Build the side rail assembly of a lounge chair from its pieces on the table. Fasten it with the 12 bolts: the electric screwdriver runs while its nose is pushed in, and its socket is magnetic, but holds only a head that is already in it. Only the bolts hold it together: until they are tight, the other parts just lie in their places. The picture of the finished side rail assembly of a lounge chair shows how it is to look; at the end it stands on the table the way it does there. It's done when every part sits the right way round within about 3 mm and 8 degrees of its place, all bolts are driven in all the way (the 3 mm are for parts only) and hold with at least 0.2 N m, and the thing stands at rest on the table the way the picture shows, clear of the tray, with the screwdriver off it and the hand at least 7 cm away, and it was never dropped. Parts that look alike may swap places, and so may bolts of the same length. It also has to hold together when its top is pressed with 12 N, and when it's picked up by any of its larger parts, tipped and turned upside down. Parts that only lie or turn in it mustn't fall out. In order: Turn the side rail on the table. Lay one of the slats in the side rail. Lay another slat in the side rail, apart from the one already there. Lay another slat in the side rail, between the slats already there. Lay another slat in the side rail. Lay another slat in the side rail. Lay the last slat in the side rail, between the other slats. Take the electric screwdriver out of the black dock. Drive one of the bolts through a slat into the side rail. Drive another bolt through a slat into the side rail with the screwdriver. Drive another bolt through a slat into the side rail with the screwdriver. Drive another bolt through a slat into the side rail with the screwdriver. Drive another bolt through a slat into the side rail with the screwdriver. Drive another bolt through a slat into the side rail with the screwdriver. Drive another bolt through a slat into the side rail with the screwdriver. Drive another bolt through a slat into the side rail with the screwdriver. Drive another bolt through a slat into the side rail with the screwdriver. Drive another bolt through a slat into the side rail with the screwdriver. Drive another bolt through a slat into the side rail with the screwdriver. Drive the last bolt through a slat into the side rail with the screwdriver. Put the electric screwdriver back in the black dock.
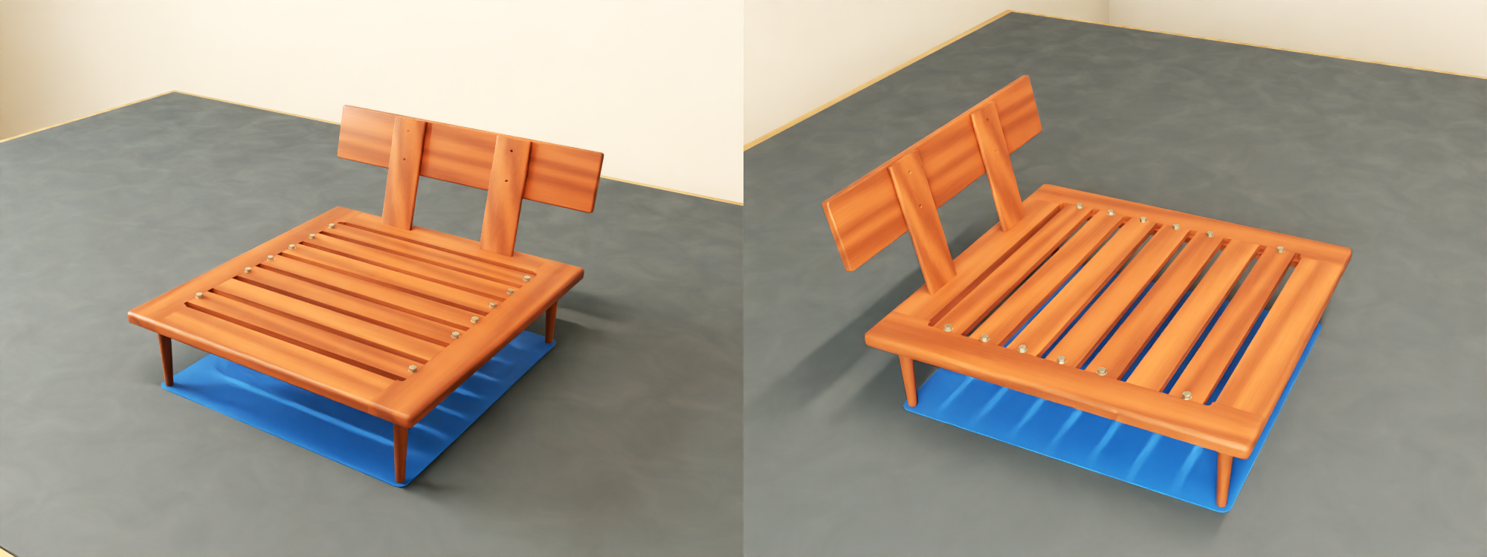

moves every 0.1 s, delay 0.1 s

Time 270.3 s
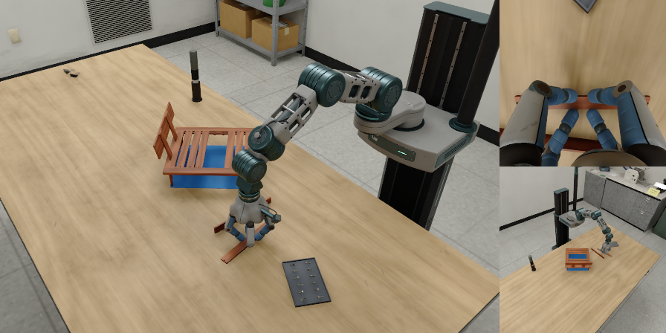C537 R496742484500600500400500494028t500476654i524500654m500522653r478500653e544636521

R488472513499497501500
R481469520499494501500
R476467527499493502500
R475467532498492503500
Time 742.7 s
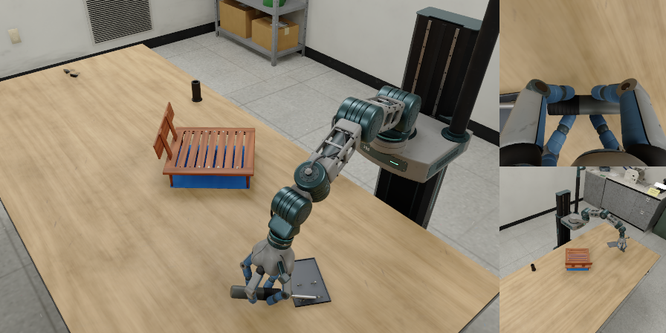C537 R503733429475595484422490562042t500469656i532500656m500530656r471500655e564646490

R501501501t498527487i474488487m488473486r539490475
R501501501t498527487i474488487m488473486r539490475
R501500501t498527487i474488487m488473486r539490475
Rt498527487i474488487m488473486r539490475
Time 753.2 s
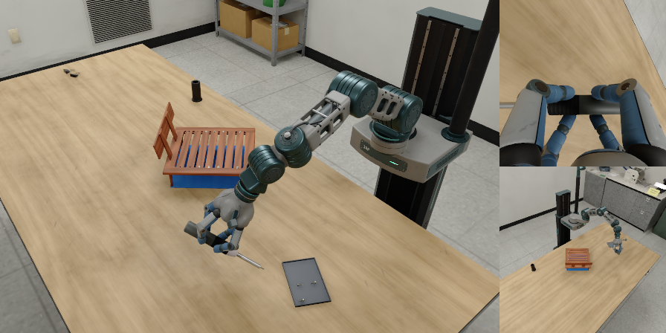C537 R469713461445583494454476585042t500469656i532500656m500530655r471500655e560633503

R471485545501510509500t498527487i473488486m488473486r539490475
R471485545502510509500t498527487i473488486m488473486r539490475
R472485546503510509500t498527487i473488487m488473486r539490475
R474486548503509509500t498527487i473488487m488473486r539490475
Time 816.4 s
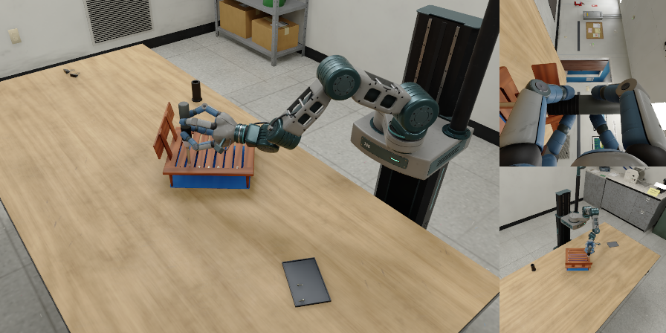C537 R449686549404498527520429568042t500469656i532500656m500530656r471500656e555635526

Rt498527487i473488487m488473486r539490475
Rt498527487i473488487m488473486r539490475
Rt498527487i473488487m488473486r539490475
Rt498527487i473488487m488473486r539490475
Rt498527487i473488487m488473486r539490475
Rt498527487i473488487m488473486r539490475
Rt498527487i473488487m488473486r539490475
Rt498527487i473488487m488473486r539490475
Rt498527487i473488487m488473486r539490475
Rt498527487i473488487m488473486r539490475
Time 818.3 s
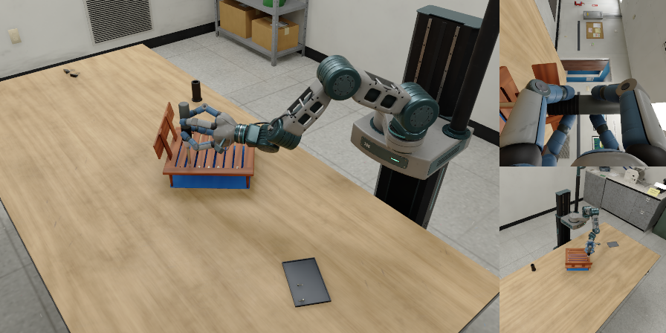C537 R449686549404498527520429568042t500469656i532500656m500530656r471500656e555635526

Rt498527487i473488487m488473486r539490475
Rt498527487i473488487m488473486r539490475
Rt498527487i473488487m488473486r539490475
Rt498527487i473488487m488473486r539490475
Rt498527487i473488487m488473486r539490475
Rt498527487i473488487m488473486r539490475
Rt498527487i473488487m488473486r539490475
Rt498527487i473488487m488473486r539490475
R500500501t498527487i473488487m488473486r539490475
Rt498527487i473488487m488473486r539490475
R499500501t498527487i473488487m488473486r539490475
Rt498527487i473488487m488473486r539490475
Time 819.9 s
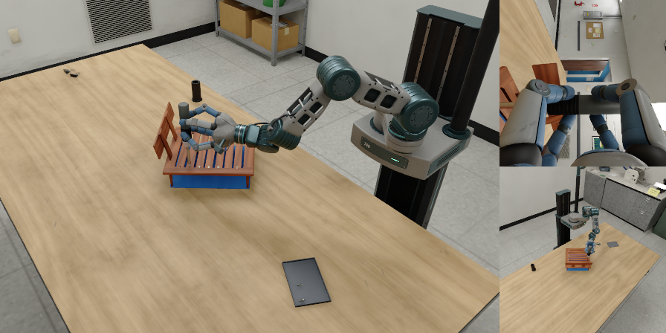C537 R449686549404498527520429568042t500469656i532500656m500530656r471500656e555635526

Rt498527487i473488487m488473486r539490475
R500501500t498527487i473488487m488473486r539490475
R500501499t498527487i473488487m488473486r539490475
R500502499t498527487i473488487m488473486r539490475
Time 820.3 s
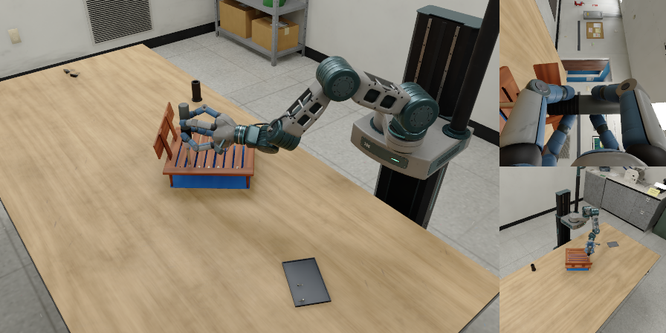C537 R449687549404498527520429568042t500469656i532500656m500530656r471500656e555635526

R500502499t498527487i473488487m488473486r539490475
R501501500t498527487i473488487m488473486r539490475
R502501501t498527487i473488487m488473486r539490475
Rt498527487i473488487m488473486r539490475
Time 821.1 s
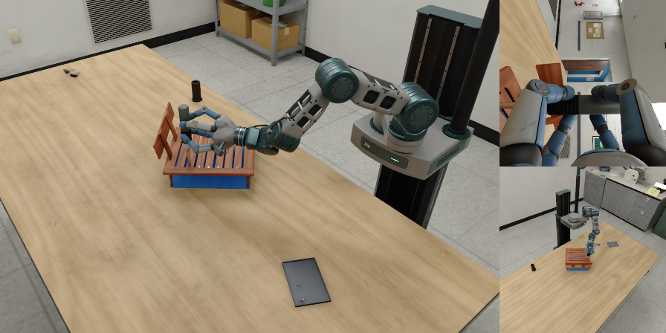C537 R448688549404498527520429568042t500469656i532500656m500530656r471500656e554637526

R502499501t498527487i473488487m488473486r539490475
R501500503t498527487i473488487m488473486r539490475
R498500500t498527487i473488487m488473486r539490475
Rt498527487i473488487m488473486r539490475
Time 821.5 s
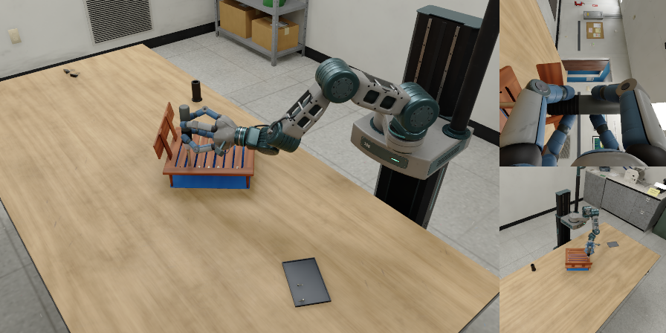C537 R448688549404498527520429568042t500469656i532500656m500530656r471500656e554637526

R500500499t498527487i473488487m488473486r539490475
R501500501t498527487i473488487m488473486r539490475
Rt498527487i473488487m488473486r539490475
R500500500t498527487i473488487m488473486r539490475
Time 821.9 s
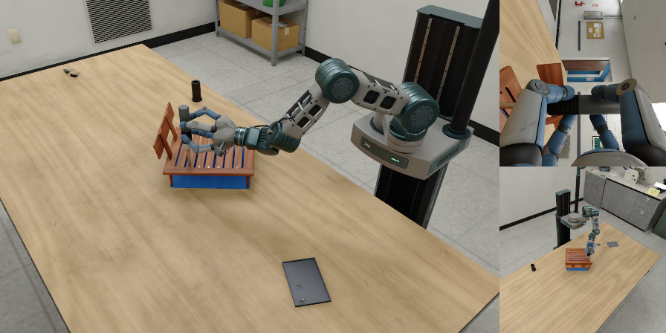C537 R449688549404498527520429568042t500469656i532500656m500530656r471500656e554637526

Rt498527487i473488487m488473486r539490475
Rt498527487i473488487m488473486r539490475
Rt498527487i473488487m488473486r539490475
Rt498527487i473488487m488473486r539490475
Rt498527487i473488487m488473486r539490475
Rt498527487i473488487m488473486r539490475
Rt498527487i473488487m488473486r539490475
Rt498527487i473488487m488473486r539490475
Rt498527487i473488487m488473486r539490475
Rt498527487i473488487m488473486r539490475
Rt498527487i473488487m488473486r539490475
Rt498527487i473488487m488473486r539490475
Rt498527487i473488487m488473486r539490475
Rt498527487i473488487m488473486r539490475
Rt498527487i473488487m488473486r539490475
Rt498527487i473488487m488473486r539490475
Rt498527487i473488487m488473486r539490475
Rt498527487i473488487m488473486r539490475
Rt498527487i473488487m488473486r539490475
Rt498527487i473488487m488473486r539490475
Rt498527487i473488487m488473486r539490475
Rt498527487i473488487m488473486r539490475
Rt498527487i473488487m488473486r539490475
Rt498527487i473488487m488473486r539490475
Rt498527487i473488487m488473486r539490475
Rt498527487i473488487m488473486r539490475
Rt498527487i473488487m488473486r539490475
Rt498527487i473488487m488473486r539490475
Rt498527487i473488487m488473486r539490475
Rt498527487i473488487m488473486r539490475
Rt498527487i473488487m488473486r539490475
Rt498527487i473488487m488473486r539490475
Rt498527487i473488487m488473486r539490476
Rt498527487i473488487m488473486r539490476
Rt498527487i473488487m488473486r539490475
R500499500t498527487i473488487m488473486r539490475
R500498500t498527487i473488487m488473486r539490475
R500498501t498527487i473488487m488473486r539490475
R500498502t498527487i473488487m488473486r539490475
R500499502t498527487i473488487m488473486r539490475
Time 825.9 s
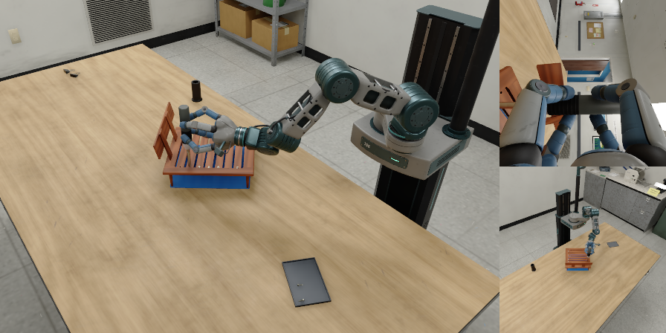C537 R449688549404498527520429568042t500469656i532500656m500530656r471500656e555637526

R500499498t498527487i473488487m488473486r539490475
R501499497t498527487i473488487m488473486r539490475
R502499499t498527487i473488487m488473486r539490475
R501500502t498527487i473488487m488473486r539490475
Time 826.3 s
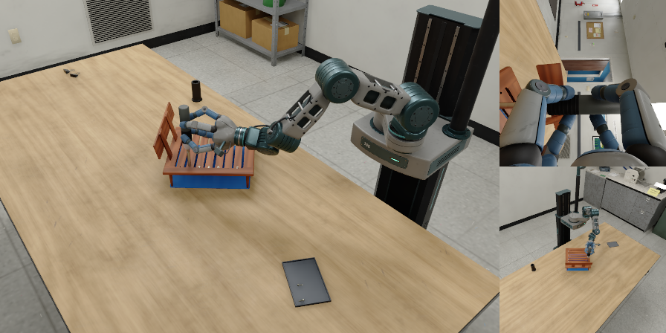C537 R449688548404498527520429568042t500469656i532500656m500530656r471500656e555637526

R498500502t498527487i473488487m488473486r539490475
Rt498527487i473488487m488473486r539490475
R500499499t498527487i473488487m488473486r539490475
R502499499t498527487i473488487m488473486r539490476
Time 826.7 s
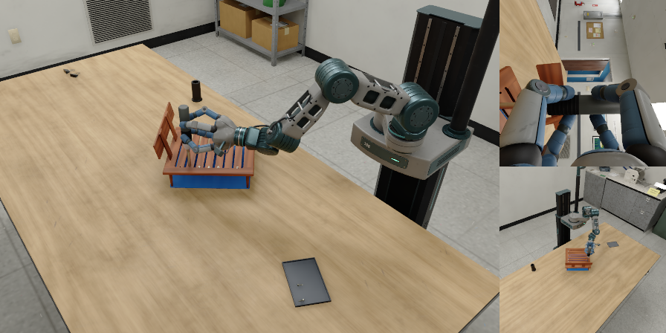C537 R448688549404498527520429568042t500469656i532500656m500530656r471500656e555637526

R501500500t498527487i473488487m488473486r539490475
R499500501t498527487i473488487m488473486r539490475
R499499501t498527487i473488487m488473486r539490475
Rt498527487i473488487m488473486r539490476
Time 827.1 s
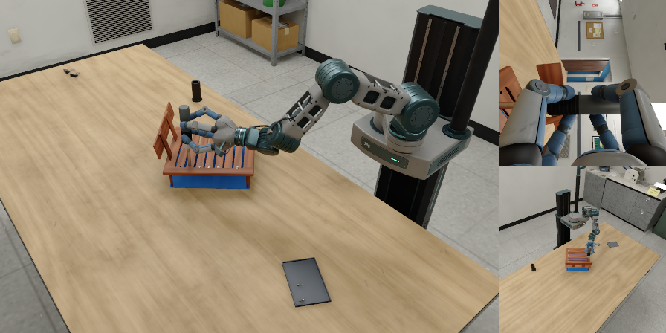C537 R449688549404498527520429568042t500469656i532500656m500530656r471500656e554637526

R500499500t498527487i473488487m488473486r539490476
Rt498527487i473488487m488473486r539490475
Rt498527487i473488487m488473486r539490475
Rt498527487i473488487m488473486r539490475
Rt498527487i473488487m488473486r539490475
Rt498527487i473488487m488473486r539490475
Rt498527487i473488487m488473486r539490475
Rt498527487i473488487m488473486r539490475
Rt498527487i473488487m488473486r539490475
Rt498527487i473488487m488473486r539490475
Rt498527487i473488487m488473486r539490475
Rt498527487i473488487m488473486r539490475
Rt498527487i473488487m488473486r539490475
Rt498527487i473488487m488473486r539490475
Rt498527487i473488487m488473486r539490475
Rt498527487i473488487m488473486r539490475
Rt498527487i473488487m488473486r539490475
Rt498527487i473488487m488473486r539490475
Rt498527487i473488487m488473486r539490475
Rt498527487i473488487m488473486r539490475
Rt498527487i473488487m488473486r539490475
Rt498527487i473488487m488473486r539490475
Rt498527487i473488487m488473486r539490475
Rt498527487i473488487m488473486r539490475
Rt498527487i473488487m488473486r539490475
Rt498527487i473488487m488473486r539490475
Rt498527487i473488487m488473486r539490475
Rt498527487i473488487m488473486r539490475
Rt498527487i473488487m488473486r539490475
Rt498527487i473488487m488473486r539490475
Rt498527487i473488487m488473486r539490475
Rt498527487i473488487m488473486r539490475
Rt498527487i473488487m488473486r539490475
R500498500t498527487i473488487m488473486r539490475
R500497500t498527487i473488487m488473486r539490475
R501498500t498527487i473488487m488473486r539490475
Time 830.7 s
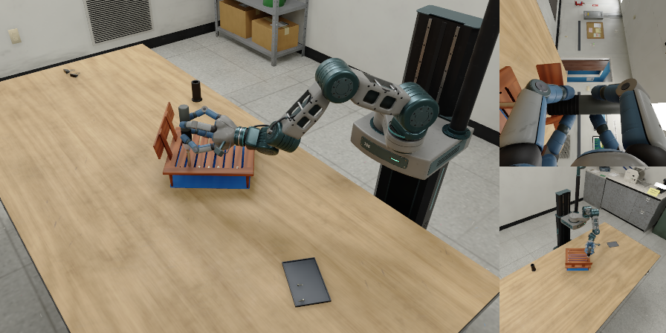C537 R448688549404498527520429568042t500469656i532500656m500530656r471500656e555637526

R502499500t498527487i473488487m488473486r539490475
R501500500t498527487i473488487m488473486r539490475
R498500501t498527487i473488487m488473486r539490475
R498500500t498527487i473488487m488473486r539490475
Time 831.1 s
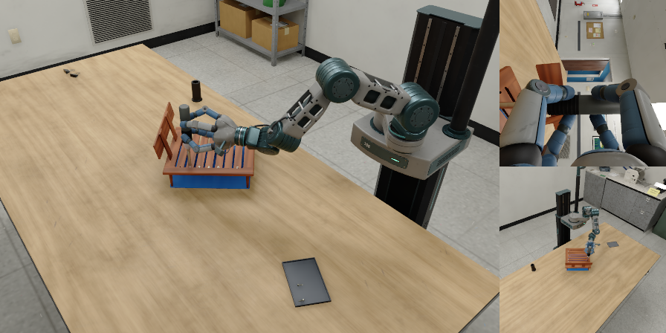C537 R449688549404498527520429568042t500469656i532500656m500530656r471500656e555637526

R501499498t498527487i473488487m488473486r539490475
R503499499t498527487i473488487m488473486r539490476
R501500502t498527487i473488487m488473486r539490475
R499501502t498527487i473488487m488473486r539490475
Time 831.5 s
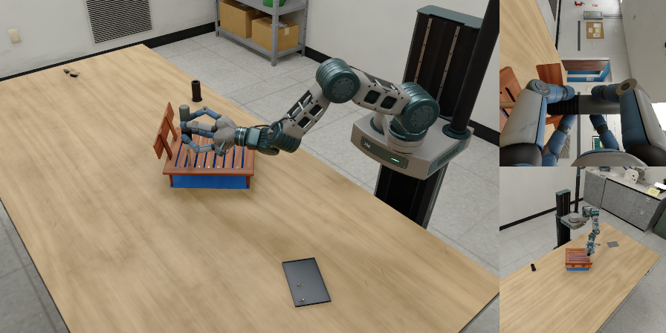C537 R449688549404498527520429568042t500469656i532500656m500530656r471500656e555637526

R498500499t498527487i473488487m488473486r539490475
Rt498527487i473488487m488473486r539490476
R500500500t498527487i473488487m488473486r539490475
Rt498527487i473488487m488473486r539490475
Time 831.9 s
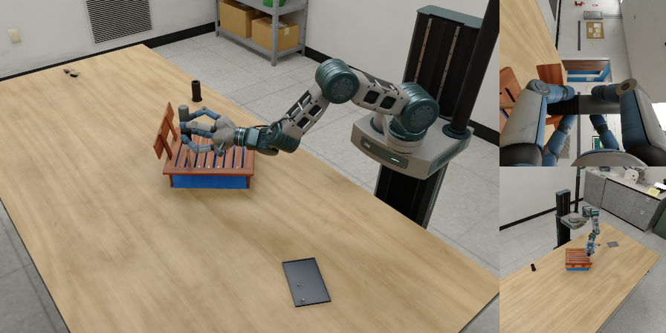C537 R448688549404498527520429568042t500469656i532500656m500530656r471500656e554637526

Rt498527487i473488487m488473486r539490475
Rt498527487i473488487m488473486r539490476
Rt498527487i473488487m488473486r539490476
Rt498527487i473488487m488473486r539490475
Rt498527487i473488487m488473486r539490475
Rt498527487i473488487m488473486r539490475
Rt498527487i473488487m488473486r539490476
Rt498527487i473488487m488473486r539490476
Rt498527487i473488487m488473486r539490475
Rt498527487i473488487m488473486r539490475
Rt498527487i473488487m488473486r539490475
Rt498527487i473488487m488473486r539490476
Rt498527487i473488487m488473486r539490476
Rt498527487i473488487m488473486r539490475
Rt498527487i473488487m488473486r539490475
Rt498527487i473488487m488473486r539490475
Rt498527487i473488487m488473486r539490476
Rt498527487i473488487m488473486r539490476
Rt498527487i473488487m488473486r539490475
Rt498527487i473488487m488473486r539490475
Rt498527487i473488487m488473486r539490475
Rt498527487i473488487m488473486r539490476
Rt498527487i473488487m488473486r539490476
Rt498527487i473488487m488473486r539490475
Rt498527487i473488487m488473486r539490475
Rt498527487i473488487m488473486r539490475
Rt498527487i473488487m488473486r539490476
Rt498527487i473488487m488473486r539490476
Rt498527487i473488487m488473486r539490475
Rt498527487i473488487m488473486r539490475
R500502500t498527487i473488487m488473486r539490475
R500503500t498527487i473488487m488473486r539490476
Rt498527487i473488487m488473486r539490476
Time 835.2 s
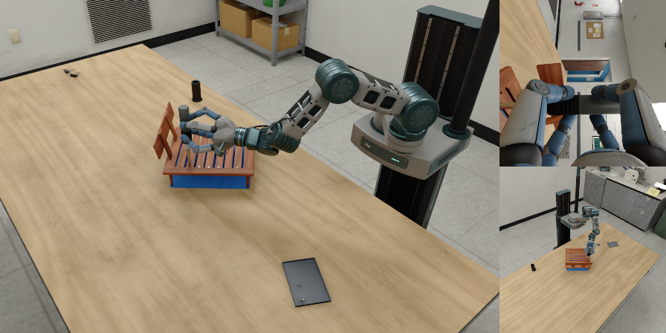C537 R449688549404498527520429568042t500469656i532500656m500530656r471500656e554637526

R499504500t498527487i473488487m488473486r539490476
Rt498527487i473488487m488473486r539490475
Rt498527487i473488487m488473486r539490475
R500504500t498527487i473488487m488473486r539490476
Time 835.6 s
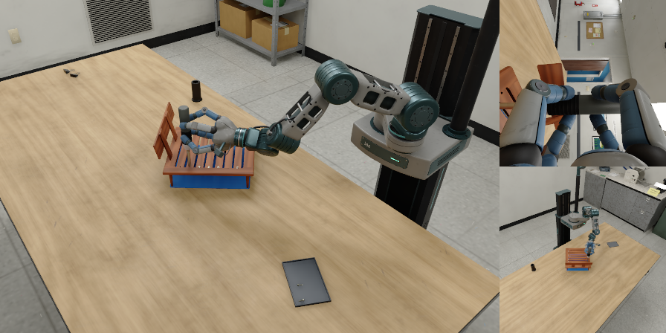C537 R448689549404498527520429568041t500469656i532500656m500530656r471500656e554638526

Rt498527487i473488487m488473486r539490476
Rt498527487i473488487m488473486r539490476
R500504500t498527487i473488487m488473486r539490476
Rt498527487i473488487m488473486r539490476
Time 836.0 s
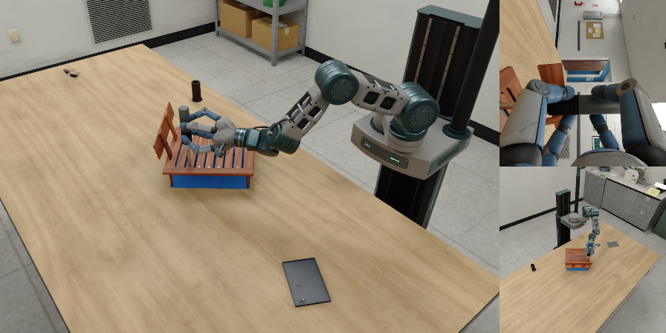C537 R449689549404498527520429568041t500469656i532500656m500530656r471500656e554638526

R499505500t498527487i473488487m488473486r539490476
Rt498527487i473488487m488473486r539490475
Rt498527487i473488487m488473486r539490475
Rt498527487i473488487m488473486r539490476
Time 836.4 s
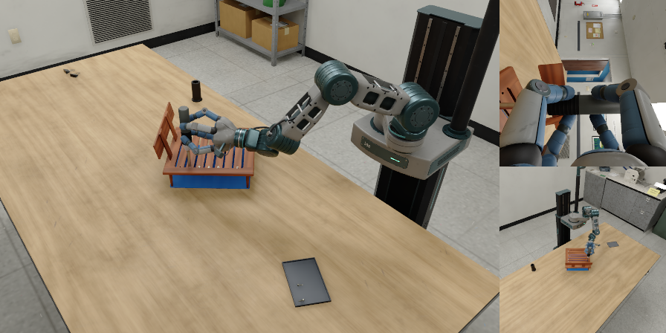C537 R448689549404498527520429567041t500469656i532500656m500530656r471500656e554638526

R500504500t498527487i473488487m488473486r539490476
Rt498527487i473488487m488473486r539490476
R500505500t498527487i473488487m488473486r539490476
Rt498527487i473488487m488473486r539490476
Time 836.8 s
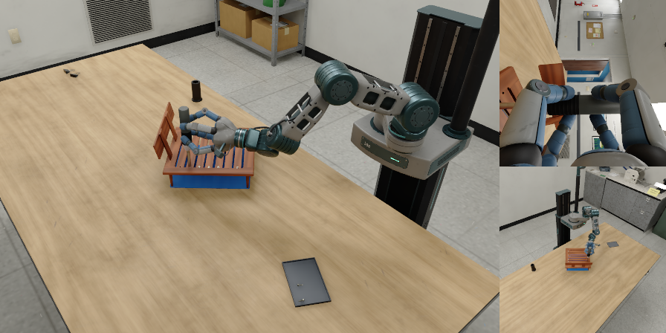C537 R449690549404498527520429567041t500469656i532500656m500530656r471500656e554638526

Rt498527487i473488487m488473486r539490476
Rt498527487i473488487m488473486r539490476
Rt498527487i473488486m488473486r539490475
Rt498527487i473488486m488473486r539490475
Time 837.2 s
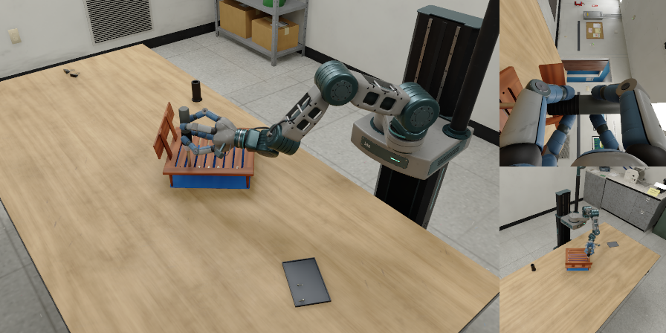C537 R449690549404498527520429567041t500469656i532500656m500530656r471500656e554639526

R500505500t498527487i473488487m488473486r539490476
Rt498527487i473488487m488473486r539490476
Rt498527487i473488487m488473486r539490476
Rt498527487i473488486m488473486r539490475
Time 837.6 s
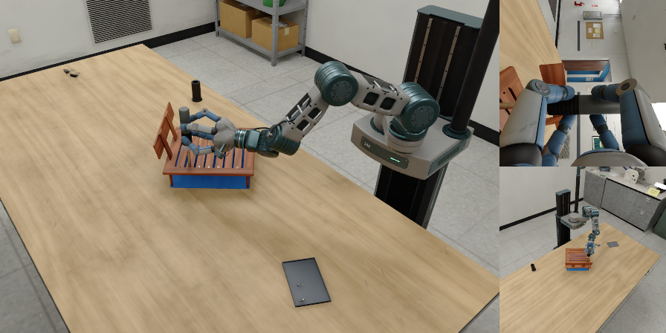C537 R449690549404498527520429567041t500469656i532500656m500530656r471500656e554639525

Rt498527487i473488486m488473486r539490475
Rt498527487i473488487m488473486r539490476
R499505500t498527487i473488487m488473486r539490476
Rt498527487i473488487m488473486r539490476
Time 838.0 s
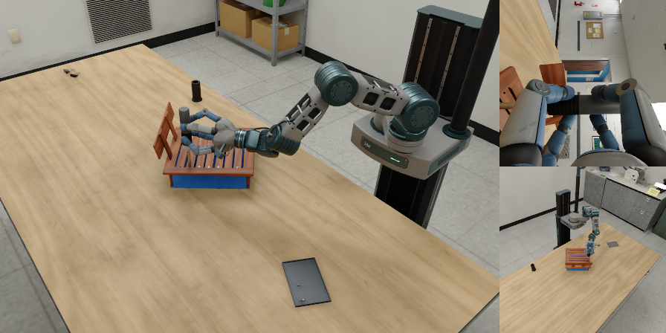C537 R449690549404498527520429567041t500469656i532500656m500530656r471500656e554639525

Rt498527487i473488486m488473486r539490475
Rt498527487i473488486m488473486r539490475
Rt498527487i473488487m488473486r539490476
Rt498527487i473488487m488473486r539490476
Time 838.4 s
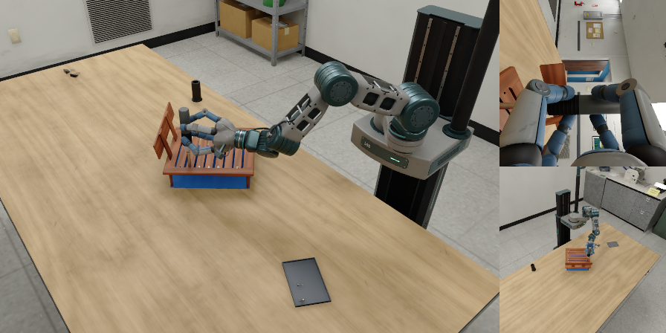C537 R449690549404498527520429567041t500469656i532500656m500530656r471500656e554639525

Rt498527487i473488487m488473486r539490476
Rt498526487i473488487m488473486r539490475
R500505500t498526488i474488487m488472485r539490475
R500505500t498526488i473488487m488472486r539490475
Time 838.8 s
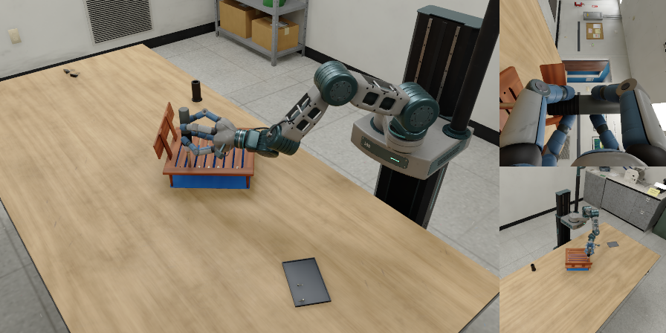C537 R448690549404498526520429568042t500469656i532500656m500530656r470500656e554639526

Rt498526488i473488487m488472486r539490475
Rt498526487i473488487m488473486r539490475
Rt498526487i473488487m488472486r539490475
Rt498526488i473488487m488472486r539490476
Rt499526488i473488487m488472486r539490475
Rt499526488i473488487m488472486r539490475
Rt498526487i473488486m488472485r539490475
Rt498526487i473488486m488472485r539490475
Rt499526488i473488487m488472486r539490475
Rt499526488i473488487m488472486r539490475
Rt499526488i473488487m488472486r539490475
Rt499526488i473488487m488472486r539490475
Rt499526487i473488487m488472485r539490475
Rt499526487i473488487m488472485r539490475
R500503500t499526488i473488487m488472486r539490475
R500501500t499526488i473488487m488472486r539490475
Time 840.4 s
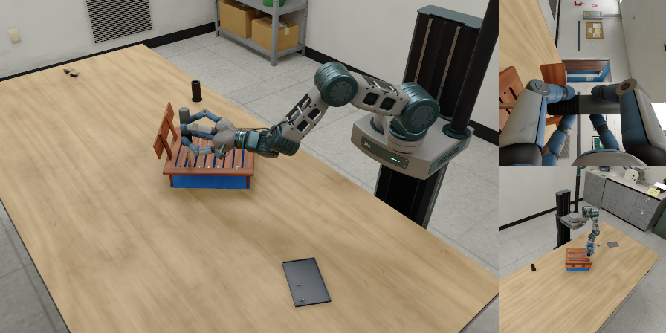C537 R449690549404498527521429568042t500469656i532500656m500530656r470500656e554639525

R500499500t499526488i473488487m488472486r539490475
R499499500t499526487i473488487m488472485r539490475
R499498500t499526487i473488487m488472485r539490475
R500497500t499526488i473488487m488472486r539490475
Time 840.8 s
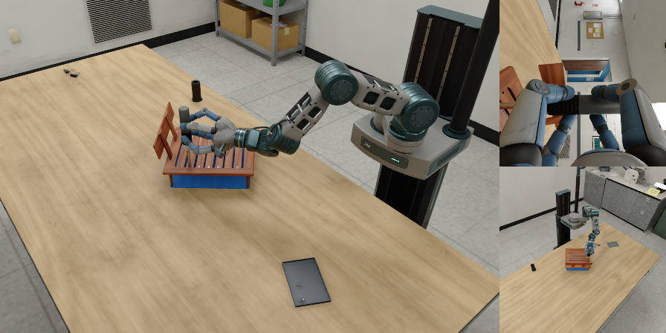C537 R448689549404498527520429568042t500469656i532500656m500530656r470500656e554638526

R500495500t499526488i473488487m488473486r539490475
R500492500t499526488i473488487m488473486r539490475
R500490500t499527487i473488487m488473486r539490475
R500492500t499527487i473488487m488473486r539490475
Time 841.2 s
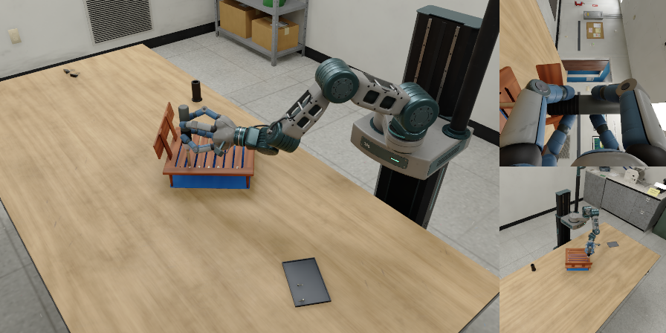C537 R449687549404498527520429568042t500469656i532500656m500530656r470500656e555636526

R499495500t499527487i473488487m488473486r539490475
Rt499527487i473488487m488473486r539490475
Rt499527487i473488487m488473486r539490475
Rt499527487i473488487m488473486r539490475
Rt499527488i473488487m488473486r539490475
Rt499527488i473488487m488473486r539490475
